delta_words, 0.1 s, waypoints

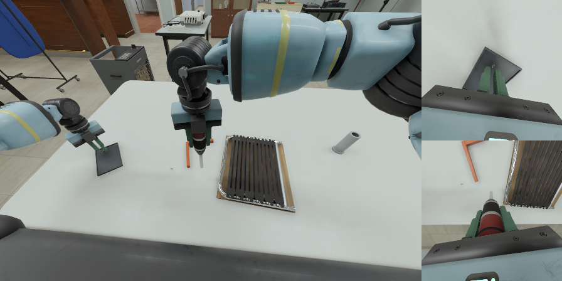R -32 309 258, 0 100 -4, 99 0 14, 37. L -485 504 374, 13 98 -11, 65 0 76, 9. Base. Head 5 50. Camera 530, 0 76 65, 100 0 0

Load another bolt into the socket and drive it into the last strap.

R up 1 tipaway 0 close 12 L right 2 down 10 near 1 tipaway 0 open 1 B500500500 E496499
